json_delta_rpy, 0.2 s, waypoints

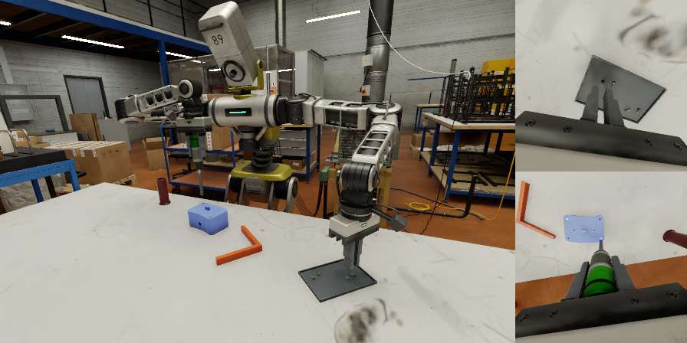R 306 -55 246, 1 0 -100, 4 -100 0, 35. L 414 461 39, -1 -1 -100, 83 -56 0, 10. Base. Camera 934 491 406, -86 -44 -28, -44 90 -5

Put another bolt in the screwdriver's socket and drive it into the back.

{"right": {"position": {"x": -0.3, "y": 0.2, "z": 0.0}, "rotation": {"roll": -0.3, "pitch": 0.1, "yaw": 0.2}, "grip": 0.22}, "left": {"position": {"x": -0.6, "y": -0.5, "z": -4.5}, "rotation": {"roll": 0.1, "pitch": -0.1, "yaw": -0.3}}, "base": {"forward": -0.7, "left": 0.0, "turn_left": 0.0}}
